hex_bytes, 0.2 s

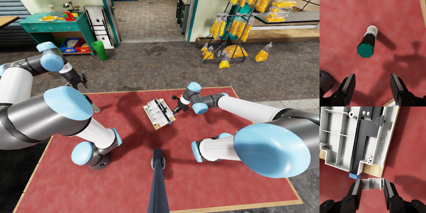R 136 746 450, -29 96 -6, 71 26 65, 35. L -557 564 537, 12 99 -11, 40 5 92, 55. Camera 852, 0 83 56, 100 0 0

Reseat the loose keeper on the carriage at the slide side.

8FA71A7D67D99416D4FFC7098A088F8906687866AE
